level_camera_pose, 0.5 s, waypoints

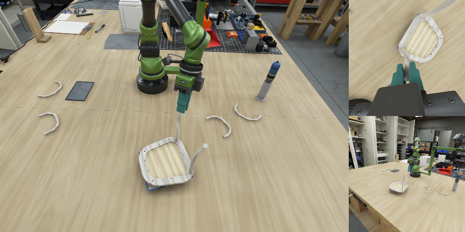R 42 445 451, -12 96 -23, -42 -26 -87, 13. Camera 656, 3 73 68, 100 -3 0
R511611363488596477458474413013

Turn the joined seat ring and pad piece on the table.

R522611354478596485418473449000
